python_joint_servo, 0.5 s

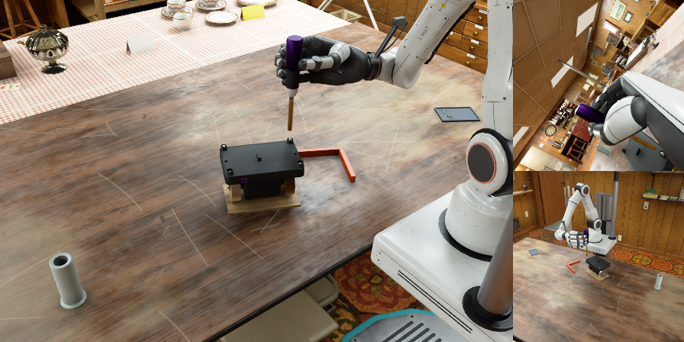R joints 20 17 131 57 118 -94, 491 145 320, -26 95 17, 97 26 3, 28, tips 21 44 176, 30 93 177, 6 92 177, -18 90 173, -39 92 155. Torso joints 428. Camera -271 785 766, 66 -46 -60, -58 -82 0
arm.servo_j([0.341, 0.299, 2.293, 0.989, 2.062, -1.637])
arm.gripper.move(0.028)
arm.move_thumb(0.021, 0.044, 0.176)
arm.move_index(0.030, 0.093, 0.177)
arm.move_middle(0.006, 0.092, 0.177)
arm.move_ring(-0.018, 0.090, 0.173)
arm.move_little(-0.039, 0.092, 0.155)
torso.move(0.428)

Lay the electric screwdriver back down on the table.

arm.servo_j([0.341, 0.298, 2.293, 0.990, 2.062, -1.636])
arm.gripper.move(0.013)
arm.move_thumb(0.024, 0.075, 0.165)
arm.move_index(0.029, 0.075, 0.171)
arm.move_middle(0.007, 0.082, 0.173)
arm.move_ring(-0.018, 0.085, 0.171)
